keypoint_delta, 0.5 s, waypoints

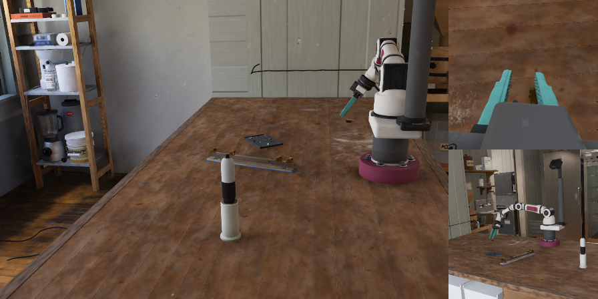R 485 468 1882, -52 83 19, 37 1 93, 33. Camera 516, -1 31 95, 100 4 0

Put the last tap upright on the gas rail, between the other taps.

R542513498495495516503494513
